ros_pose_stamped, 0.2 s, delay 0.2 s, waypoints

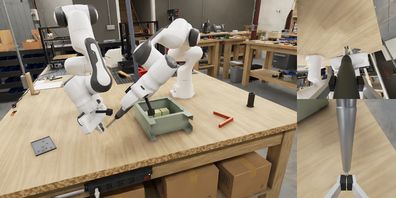R 528 -328 93, 22 37 -90, 86 -50 0, 2. L 604 -197 228, -35 -61 -71, 77 -62 15, 37. Camera 1413 -332 582, -89 26 -37, 30 95 -5
right_pose: {position: {x: 0.5280, y: -0.3275, z: 0.0931}, orientation: {x: -0.845, y: -0.486, z: -0.192, w: 0.111}}
right_gripper: {position: 0.0016}
left_pose: {position: {x: 0.6036, y: -0.1975, z: 0.2285}, orientation: {x: 0.845, y: 0.376, z: -0.307, w: 0.223}}
left_gripper: {position: 0.0367}

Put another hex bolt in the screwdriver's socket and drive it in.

right_pose: {position: {x: 0.5288, y: -0.3281, z: 0.0927}, orientation: {x: -0.849, y: -0.481, z: -0.190, w: 0.111}}
right_gripper: {position: 0.0000}
left_pose: {position: {x: 0.5979, y: -0.2065, z: 0.2166}, orientation: {x: 0.835, y: 0.396, z: -0.313, w: 0.218}}
left_gripper: {position: 0.0271}
